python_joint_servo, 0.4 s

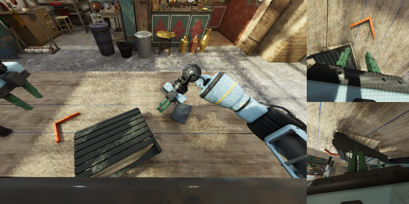R joints 90 27 -62 88 -77 83 -91, 486 -34 136, -32 60 -74, -63 -71 -30, 6. L joints 151 77 -112 108 -80 98 -56, 434 438 256, 0 0 -100, 100 6 0, 46. Torso joints 398. Base. Head 0 50. Camera 194 0 537, 64 0 -77, 0 -100 0
right.servo_j([1.569, 0.474, -1.090, 1.533, -1.339, 1.455, -1.589])
right.gripper.move(0.006)
left.servo_j([2.639, 1.339, -1.955, 1.890, -1.388, 1.710, -0.971])
left.gripper.move(0.046)
torso.move(0.398)
base.move(0.000, 0.000, 0.000)
head.move(0.002, 0.874)

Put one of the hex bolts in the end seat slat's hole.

right.servo_j([1.473, 0.402, -1.036, 1.521, -1.162, 1.328, -1.195])
right.gripper.move(0.000)
head.move(0.000, 0.874)
